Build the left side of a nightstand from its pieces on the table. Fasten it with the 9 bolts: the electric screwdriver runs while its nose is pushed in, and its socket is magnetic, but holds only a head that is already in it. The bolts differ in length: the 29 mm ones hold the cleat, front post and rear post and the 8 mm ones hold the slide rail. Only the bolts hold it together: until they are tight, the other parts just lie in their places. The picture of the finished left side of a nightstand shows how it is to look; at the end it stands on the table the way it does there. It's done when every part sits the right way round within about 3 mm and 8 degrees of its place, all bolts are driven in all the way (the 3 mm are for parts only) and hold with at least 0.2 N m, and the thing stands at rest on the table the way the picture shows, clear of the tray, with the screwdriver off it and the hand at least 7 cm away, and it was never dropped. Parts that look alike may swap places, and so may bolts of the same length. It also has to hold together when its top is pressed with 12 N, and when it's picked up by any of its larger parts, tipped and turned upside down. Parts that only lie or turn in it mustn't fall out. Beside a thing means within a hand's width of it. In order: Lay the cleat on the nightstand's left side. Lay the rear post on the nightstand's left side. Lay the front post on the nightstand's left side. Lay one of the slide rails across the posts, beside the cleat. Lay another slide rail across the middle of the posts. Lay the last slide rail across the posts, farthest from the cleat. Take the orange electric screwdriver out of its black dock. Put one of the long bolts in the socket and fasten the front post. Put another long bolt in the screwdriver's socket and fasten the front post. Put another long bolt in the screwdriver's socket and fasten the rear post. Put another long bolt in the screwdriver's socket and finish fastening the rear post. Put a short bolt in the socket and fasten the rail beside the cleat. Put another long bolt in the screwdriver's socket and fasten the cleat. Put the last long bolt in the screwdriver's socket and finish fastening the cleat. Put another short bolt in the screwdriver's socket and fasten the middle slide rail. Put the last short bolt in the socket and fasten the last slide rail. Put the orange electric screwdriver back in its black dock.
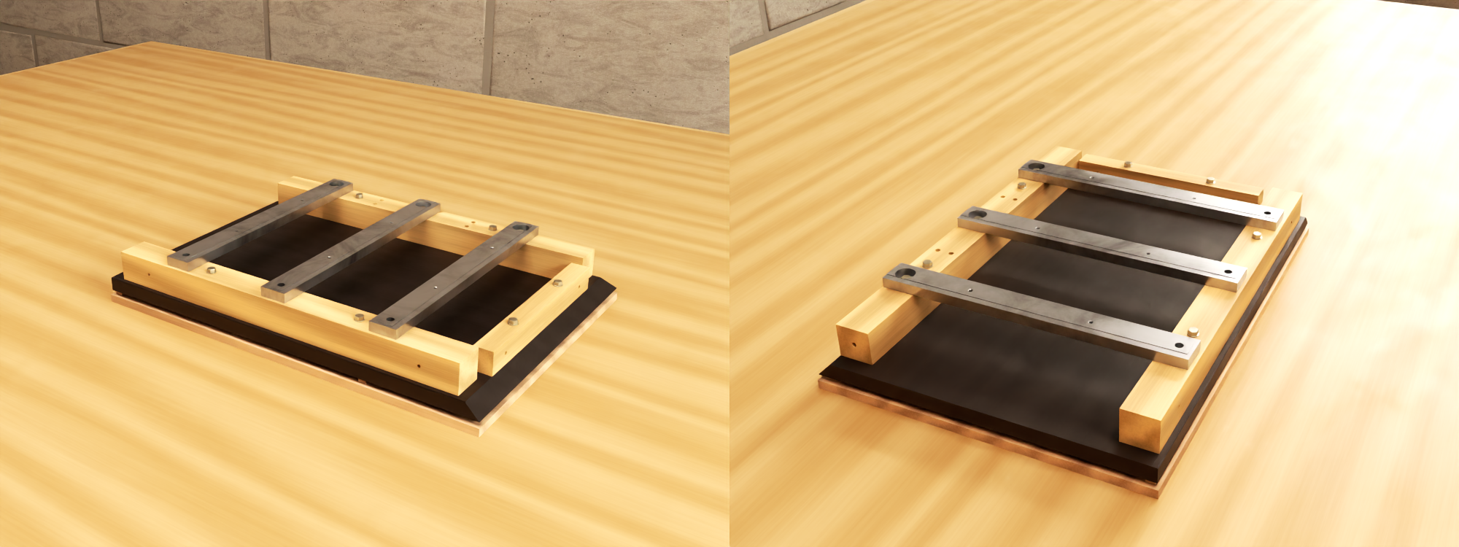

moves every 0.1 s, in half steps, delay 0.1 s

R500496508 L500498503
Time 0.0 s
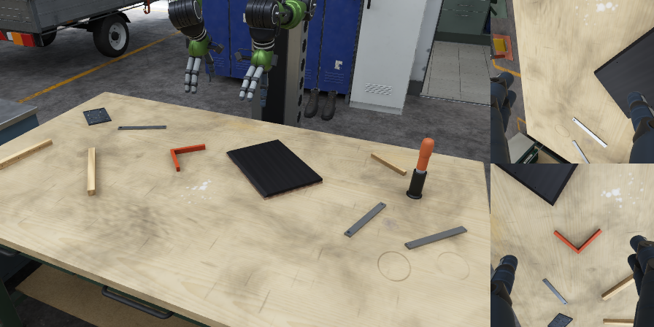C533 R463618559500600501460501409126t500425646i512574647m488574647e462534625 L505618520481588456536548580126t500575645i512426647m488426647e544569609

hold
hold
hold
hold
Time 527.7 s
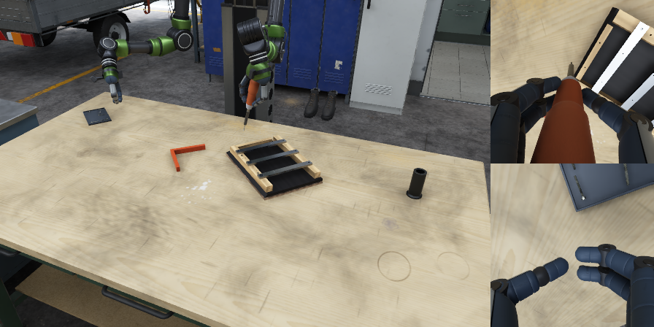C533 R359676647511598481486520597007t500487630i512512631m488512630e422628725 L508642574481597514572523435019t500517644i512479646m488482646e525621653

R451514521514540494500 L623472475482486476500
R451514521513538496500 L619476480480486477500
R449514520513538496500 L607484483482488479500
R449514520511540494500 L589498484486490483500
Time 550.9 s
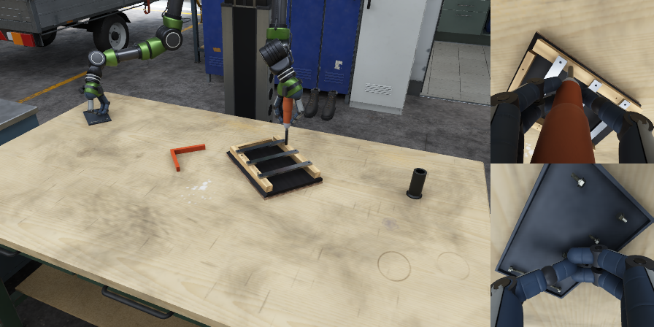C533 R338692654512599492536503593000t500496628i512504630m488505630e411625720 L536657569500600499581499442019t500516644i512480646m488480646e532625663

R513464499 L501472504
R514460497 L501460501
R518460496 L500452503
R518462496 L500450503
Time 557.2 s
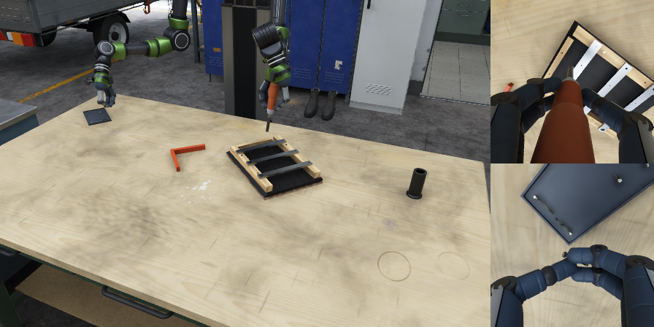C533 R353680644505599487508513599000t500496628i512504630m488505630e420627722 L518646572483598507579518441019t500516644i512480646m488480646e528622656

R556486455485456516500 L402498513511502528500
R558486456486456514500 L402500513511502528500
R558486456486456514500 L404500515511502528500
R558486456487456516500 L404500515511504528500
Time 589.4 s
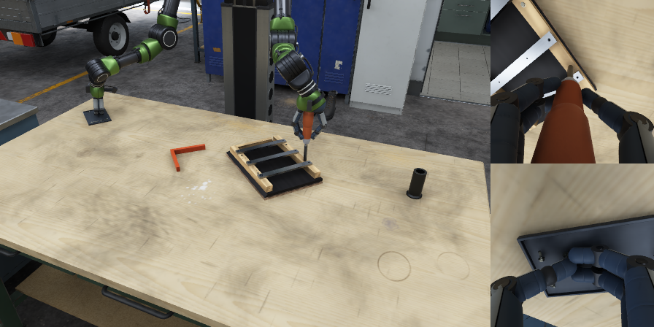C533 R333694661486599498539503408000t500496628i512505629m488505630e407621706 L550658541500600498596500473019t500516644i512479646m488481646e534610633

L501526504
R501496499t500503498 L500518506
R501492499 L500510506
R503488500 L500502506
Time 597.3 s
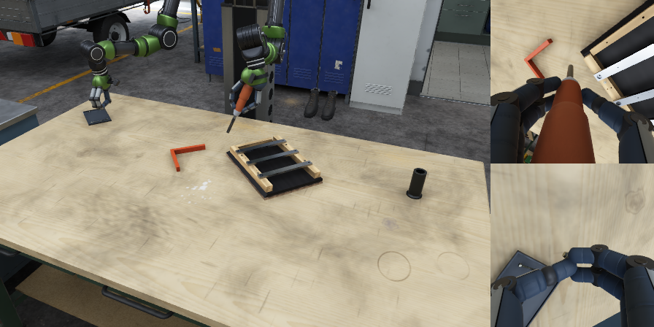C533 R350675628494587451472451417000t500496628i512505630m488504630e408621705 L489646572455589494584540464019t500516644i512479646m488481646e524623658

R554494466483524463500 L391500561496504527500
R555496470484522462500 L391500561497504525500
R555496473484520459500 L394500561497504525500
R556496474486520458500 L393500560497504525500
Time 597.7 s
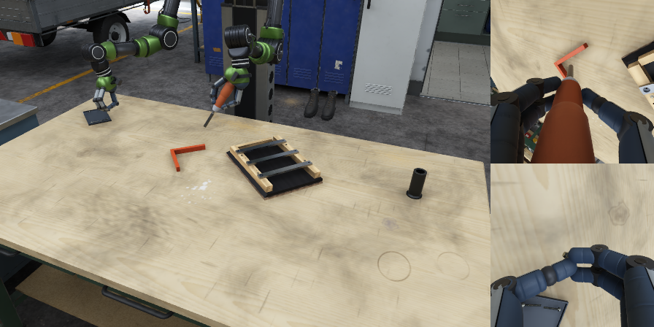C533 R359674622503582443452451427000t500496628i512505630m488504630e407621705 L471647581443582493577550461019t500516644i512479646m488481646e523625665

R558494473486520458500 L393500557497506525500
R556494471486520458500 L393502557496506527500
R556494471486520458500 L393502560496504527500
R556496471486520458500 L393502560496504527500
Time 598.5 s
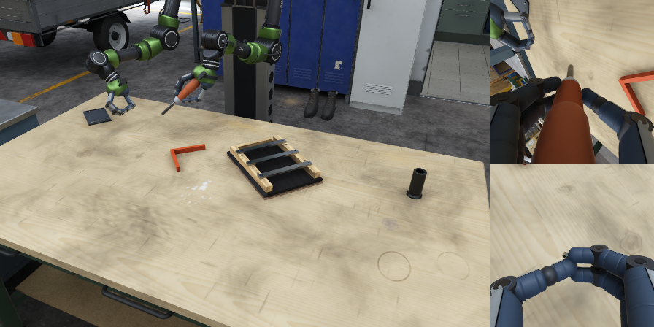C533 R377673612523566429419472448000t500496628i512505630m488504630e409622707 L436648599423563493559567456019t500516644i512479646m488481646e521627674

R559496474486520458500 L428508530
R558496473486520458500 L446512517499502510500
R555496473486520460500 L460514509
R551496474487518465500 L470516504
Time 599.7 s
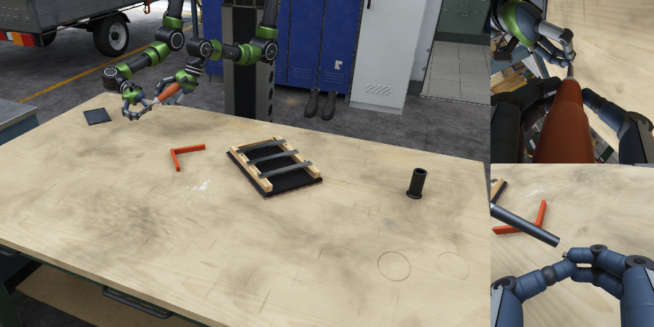C533 R394672604530544415405503468000t500496628i512504630m488504630e414624709 L420652603418556494553572454019t500516644i512479646m488481646e518626673

hold
Rt500504498
hold
hold
Rt500502499m500498499
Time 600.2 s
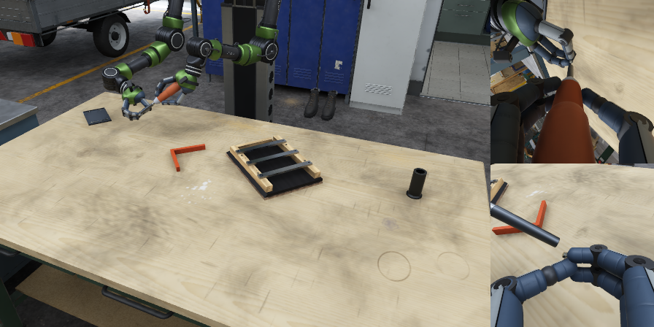C533 R394672604530544415405503468000t500497627i512504630m488504630e414624709 L420652603418556494553572454019t500516644i512479646m488481646e518626673

hold
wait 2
L503502506
L503506511
L500510511
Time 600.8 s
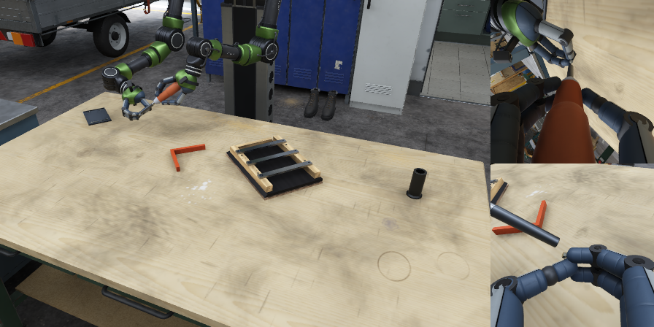C533 R394672604530544415405502468000t500497628i512503630m488504630e414624709 L420652604418556494553572454019t500516644i512479646m488481646e518626674

L494508509
R501496501 L493506504
L493504501
L494502500
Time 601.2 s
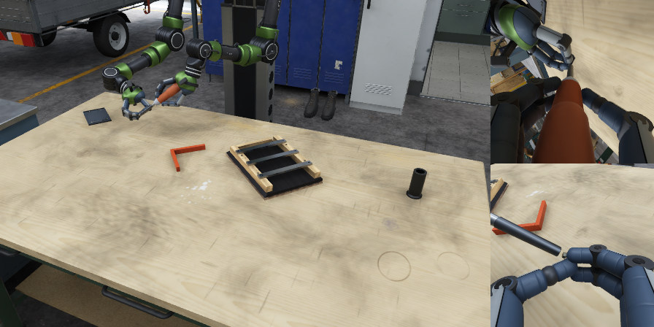C533 R394672604530544415405502468000t500497628i512503630m488504630e414624709 L419654605418556494553572454019t500516644i512479646m488481646e518626674

L494502500
Rt500503499m500497499 L496502501
Rt500501500i500499499m500498499 L496502504499500499500
L499500501490508499500
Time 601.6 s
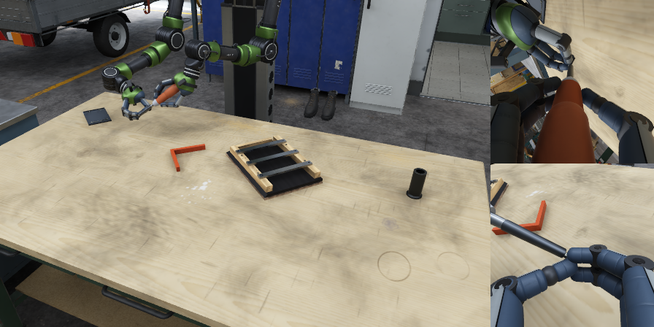C533 R393672604529544415405502468000t500497628i512504630m488504630e414624709 L418655604418556494553572454019t500516644i512479646m488481646e517626674

Rt500502500i500498499 L497498503477516497500
Rt500502499 L499498501466524497500
Ri500496498m500497499 L499498501458528497500
Rt500503498m500496498 L500498500455530497500
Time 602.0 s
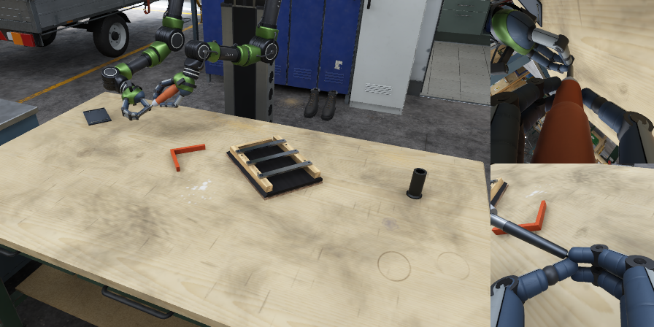C533 R393672604530544415405503468000t500497628i512505631m488504630e414624709 L417655604418557494549565441019t500516644i512479646m488481646e519626675

Ri500495497 L500498500455532497500
L500498500455532497500
Rm500496498 L499496501455530497500
L500498503455530497500i500518494
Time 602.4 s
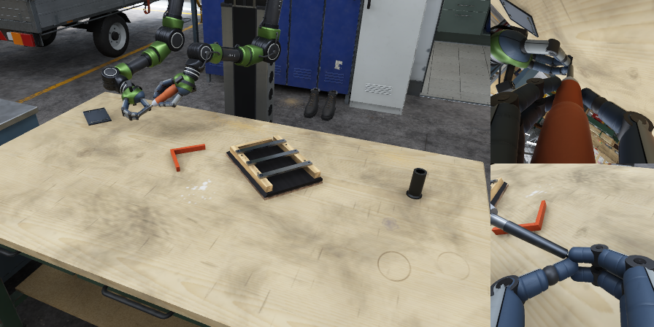C533 R393672604529544415405503468000t500497628i512505631m488504630e414624709 L417654604418556494538547420019t500516644i512479646m488481646e522627678

L500498503455530497500
L500496500455532497500
L500498500455532497500
L499498501455530497500
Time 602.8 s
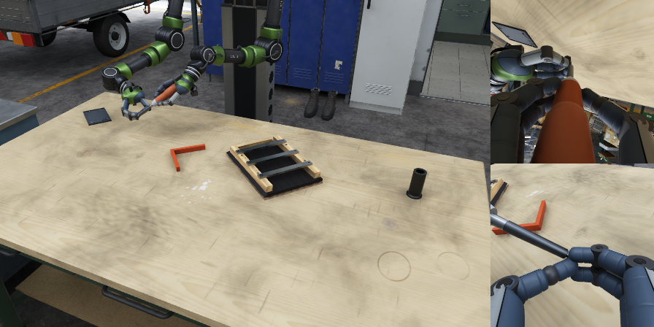C533 R393672604530544415405503468000t500497628i512505631m488504630e414624709 L417654604417556494523525406019t500516644i512479646m488481646e524628680

L499498501456530499500
L500498503465524499500
L501498501
L501498501500500500500
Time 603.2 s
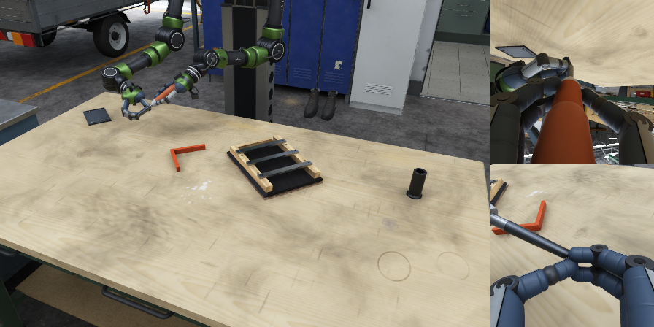C533 R393672604530544415405503468000t500497628i512505631m488504630e414624709 L417654604417556495508503400019t500516644i512479646m488481646e526628682

L501500499521486501500
L501500501534476503500
L500498503541470501500
L500498503544468501500
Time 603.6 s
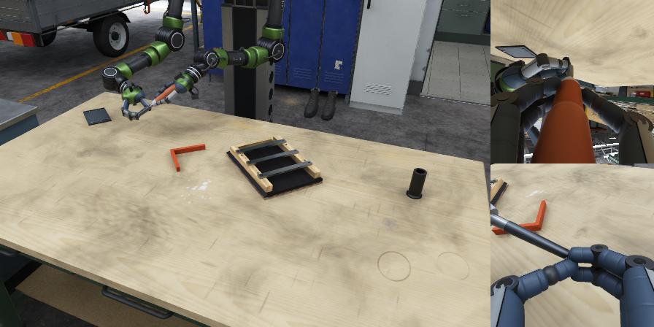C533 R393672604529544415405503468000t500497628i512505631m488504630e414624709 L417654604417556495515513402019t500516644i512479646m488481646e525628681

L501500501545468503500
L501500501545468503500
L503502500545470503500
L503502500545470503500
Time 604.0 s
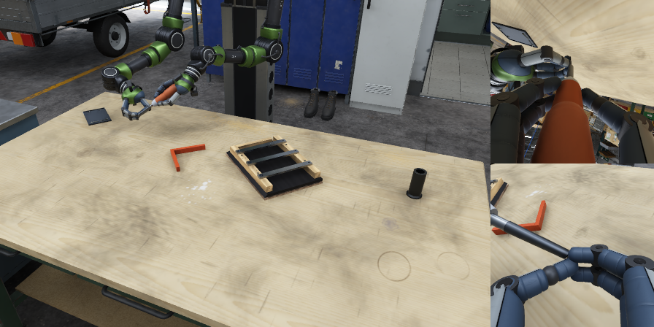C533 R393672604529544415405503468000t500497628i512505631m488504630e414624709 L417654604417556494531536412019t500516644i512479646m488481646e523628679

L503502503545468503500
L501500501547468501500
L501498501547468501500
L500498503545468500500
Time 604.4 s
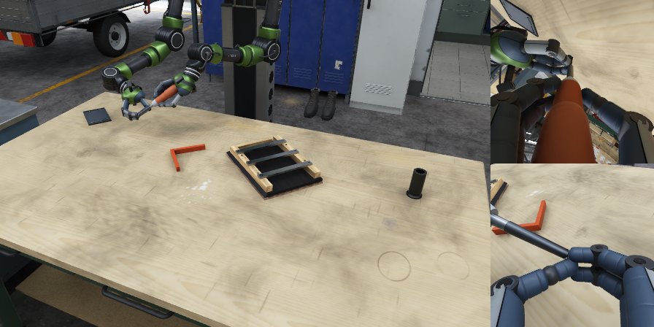C533 R393672604529544415405503468000t500497628i512505631m488504630e414624709 L417655604417556494543556429019t500516644i512479646m488481646e520627676

L501500504544470501500
L501500504535476501500
hold
L501500501
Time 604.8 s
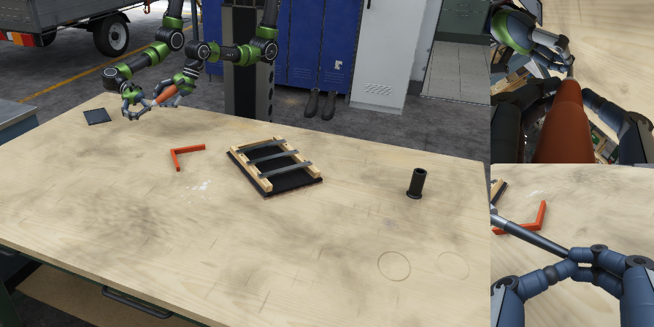C533 R393672604530544415405503468000t500497628i512505631m488504630e414624709 L417655605418556493552570450019t500516644i512479646m488481646e517626674

hold
hold
hold
hold
hold
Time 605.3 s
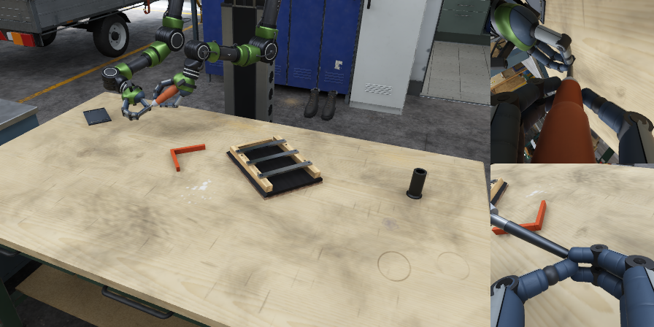C533 R393672604530544415405503468000t500497628i512505631m488504630e414624709 L417655604418556494552571453019t500516644i512479646m488481646e517626673

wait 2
Rt500502499i500496498m500497499
R503498500i500497498
Rt500501499
hold
R500498500t500501500m500498499
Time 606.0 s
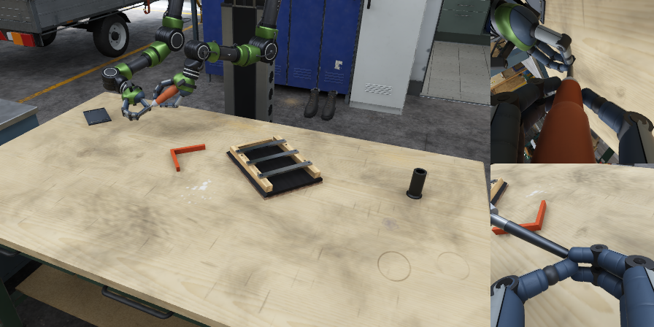C533 R393672604530544415405503468000t500497628i512505631m488504631e413624709 L417655604418556494552571453019t500516644i512479646m488481646e517626673

R500500500i500497499
R497502500
R496502499
R493504499
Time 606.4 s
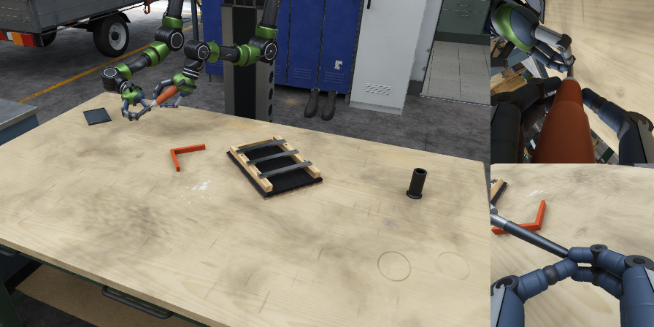C533 R393673603530544415405502468000t500497629i512504631m488504631e413623709 L417655604418556493553571453019t500516644i512479646m488481646e517626673

R493506499
R493508504
R494508509
R494508511
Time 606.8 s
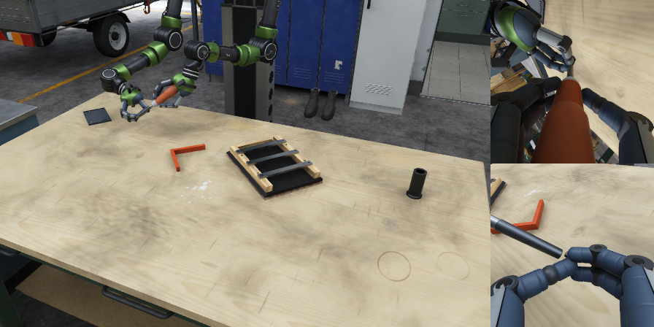C533 R392674603530544415405502468000t500497629i512504631m488504631e412623708 L417655605418557494553571454019t500516644i512479646m488481646e517626673

R496506513
hold
R500502506
hold
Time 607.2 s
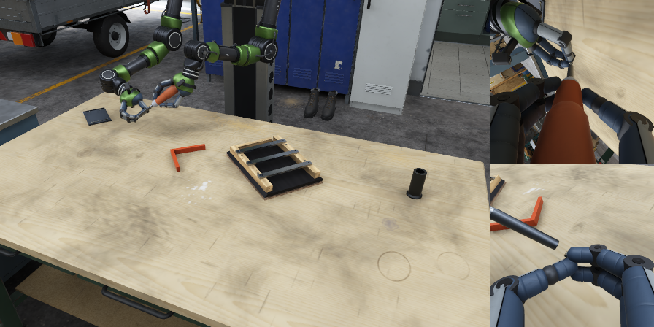C533 R391675605529544415405502468000t500497629i512504631m488504631e412623708 L417655605418557494553571454019t500516644i512479646m488481646e517626673

hold
hold
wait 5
Rt500503499i500497498m500497499
Rt500504497i500496497m500495498
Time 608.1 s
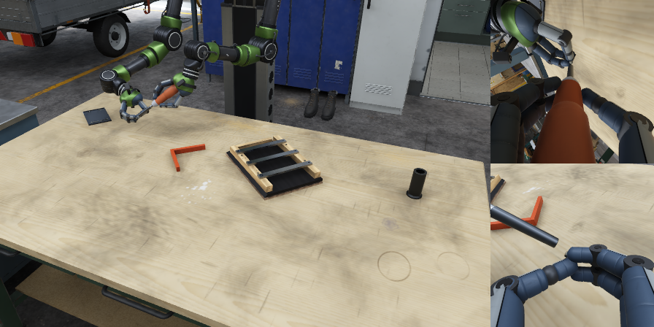C533 R391675605530544415405502468000t500497629i512504631m488504631e412623708 L417655604418557494553571454019t500516644i512479646m488481646e517626673

hold
Rt500498501i500500499m500500499
Rt500498501
hold
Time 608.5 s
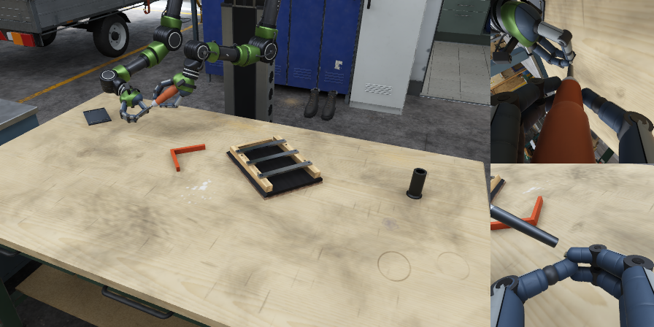C533 R391675605530544415405502468000t500496629i512504631m488505631e412623708 L417655605418557494553571454019t500516644i512479646m488481646e517626673

Rt500504498i500497498m500496498
Rt500504498
hold
hold
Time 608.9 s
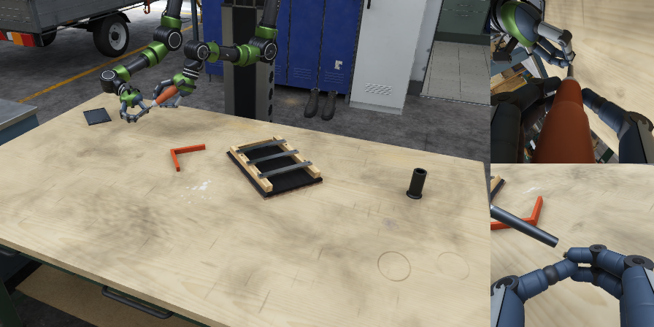C533 R391675605530544415405502468000t500497628i512504631m488504630e412623708 L417655605418557494553571454019t500516644i512479646m488481646e517626673

Rm500497499
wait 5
L501498504
L501500510
L499504513
L493506510
R501496501 L492506506
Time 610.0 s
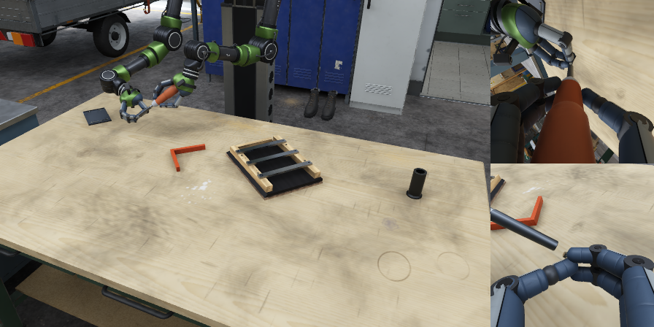C533 R391675605530544415405502468000t500497628i512504631m488504631e412623708 L417656606418557494553571454019t500516644i512479646m488481646e517626674

L492504500
L494504500
L496504501
hold
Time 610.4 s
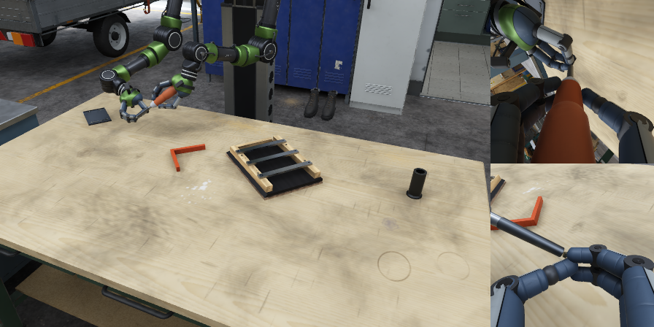C533 R390675605530544415405502468000t500497628i512504631m488504631e412623708 L415657606418557494553571454019t500516644i512479646m488481646e516626673

L499500501
L497500503493504499500
L497498500480514497500i500518493
L497498500469522497500
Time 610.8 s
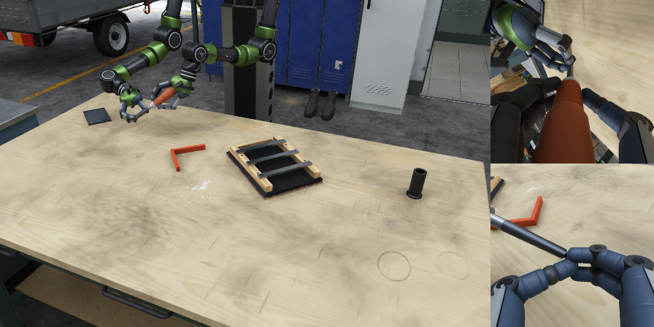C533 R390675605529544415405502468000t500497628i512504631m488504631e411623708 L414657606418557494552570452019t500516644i512479646m488481646e516626674

Rt500498501i500500499m500500499 L500498500460528497500
L501498501456530499500
Rt500504498i500495498m500495498 L500496503455530497500
Rt500505497i500494497 L501498501456530499500
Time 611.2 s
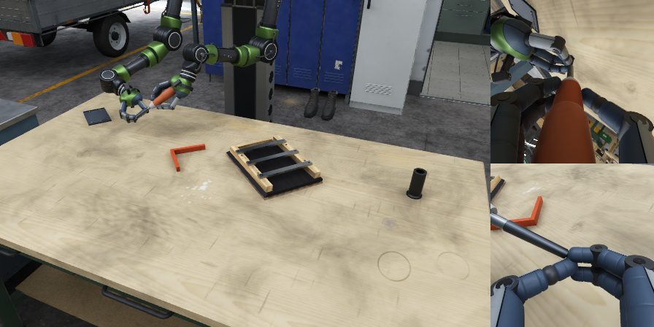C533 R390675605530544415405503468000t500497629i512505631m488505631e412623708 L414657606418557494544557431019t500516644i512480646m488481646e519627676

L501498501456530499500
L501498499456532499500
Rm500496497 L500496500455532497500
L500496503455530497500
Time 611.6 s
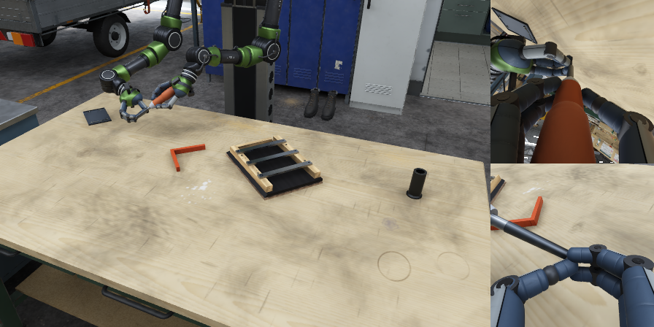C533 R390675605530544415405503468000t500497628i512503631m488503631e411623708 L414657605417556494531537413019t500516644i512479646m488481646e522627679

L500496503455530497500
L501498501456530499500
L500496503458530497500
L499494501463526497500
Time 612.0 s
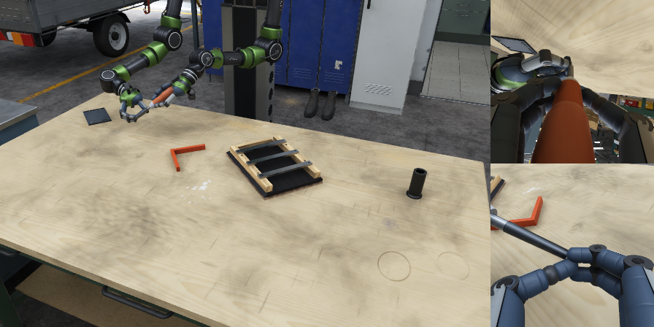C533 R390675605530544415405503468000t500497628i512503631m488503630e411623708 L414657605417556495516514402019t500516644i512479646m488481646e524628681

Rt500503498i500496498m500497498
Rt500498501i500501500m500501500 L501498501496502501500
L501500501517488503500
L501500501531478503500
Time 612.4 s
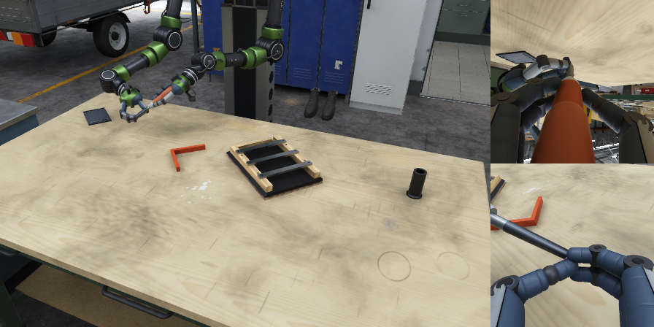C533 R390675605530544415405502468000t500497628i512504631m488504631e411623708 L414657605418556495508503400019t500516644i512479646m488481646e525628681

Rt500503499i500496498m500496498 L503498503540472503500
L503500503542470503500
L503500500545470503500
L501498501545470503500
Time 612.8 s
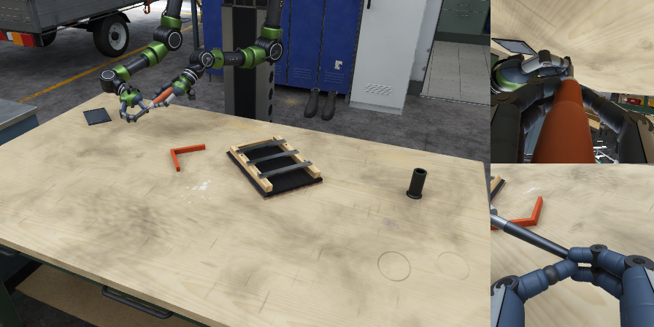C533 R390675605530544415405502468000t500497629i512504631m488504631e411623708 L414657606417556494523523405019t500516644i512479646m488481646e523628680

Rt500503498 L503498503545468503500
Rm500496498 L503500503545468503500
Rt500504498i500495498 L503498503545468503500
Rt500504497i500495497m500495497 L501500501545470503500
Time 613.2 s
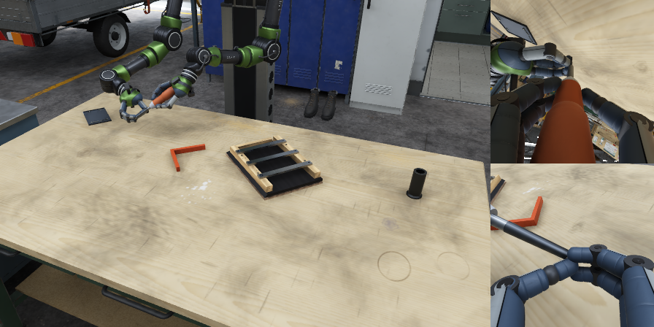C533 R390675605530544415405503468000t500498629i512504631m488504631e411623708 L414657606417556494537546419019t500516644i512480646m488481646e520627677

L501500501545470503500
L501500501545470503500
Rt500497501i500500499m500501500 L503500503545470503500
L503498503538474501500
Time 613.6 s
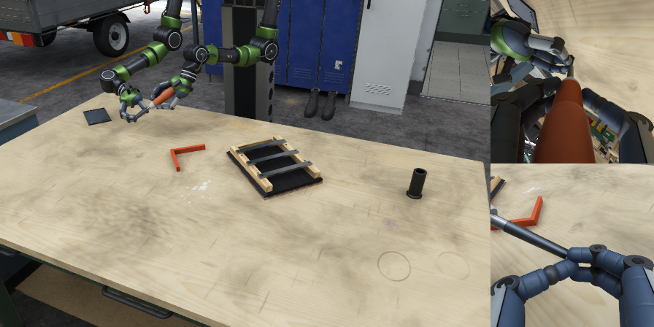C533 R390675605530544415405503468000t500498628i512504631m488503630e411623708 L414658606418556493548564440019t500516644i512480646m488481646e517626675

hold
Rt500500499i500498499m500498499
Rt500504498i500496498m500495498
Rt500503499m500496498
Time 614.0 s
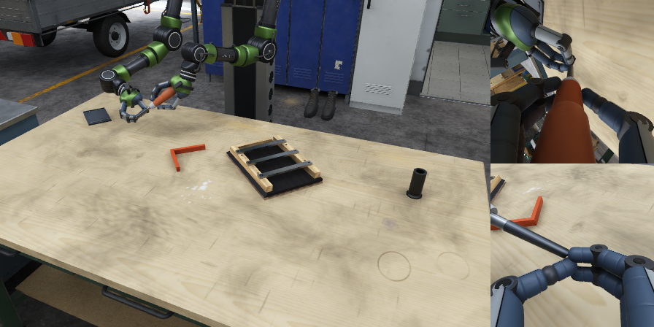C533 R390675605530544415405503468000t500496628i512504631m488504631e412623708 L414658606418557493553571454019t500516644i512480646m488481646e516626673

hold
Rt500499501i500499500m500500499
hold
hold
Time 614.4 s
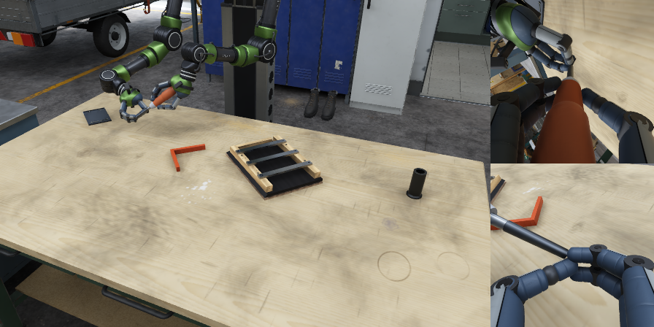C533 R390675605530544415405502468000t500497628i512504631m488504631e411623708 L414658606418557493553571454019t500516644i512480646m488481646e516626673

Rt500504498i500496497m500496498
R503498500t500503499i500497498m500496499
hold
R501500499t500498501i500500499m500499500
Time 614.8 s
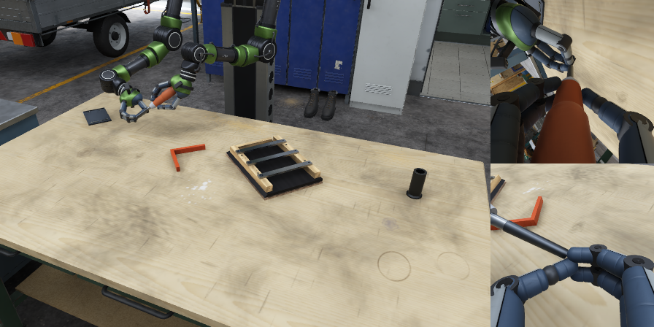C533 R390675605530544415405503468000t500497629i512504631m488504631e411623708 L414658606418557493553571454019t500516644i512480646m488481646e516626673

Rm500501500
R500500500
R500502500t500502499i500497498m500497498
R497502500i500497499
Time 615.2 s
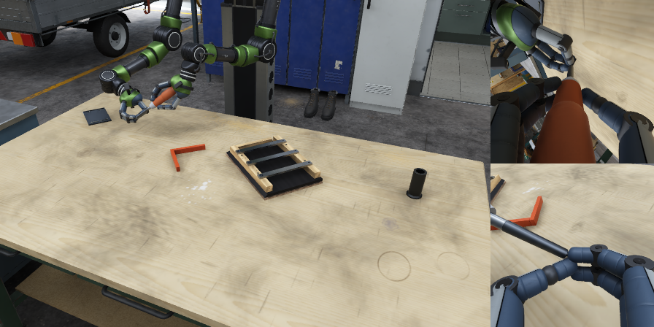C533 R390675605530544415405503468000t500496629i512504631m488505631e411623708 L414658606418557493553571454019t500516644i512480646m488481646e516626673

R496504499
R494504500
R492506500
R493506504
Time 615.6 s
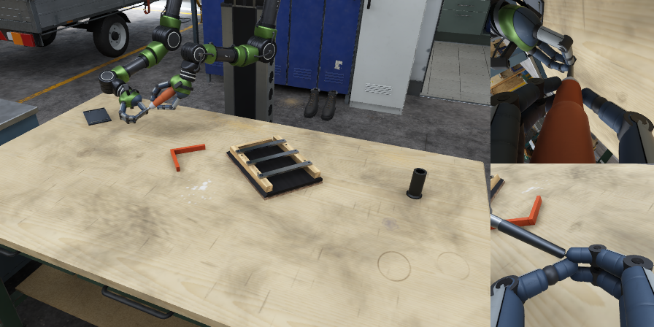C533 R389676604530544415405502468000t500497628i512502630m488504631e410622707 L414658606418557493553571454019t500516644i512480646m488481646e516626673

R493506507
R494506511t500498501i500502501m500501500
R494506511
R497506511m500500499
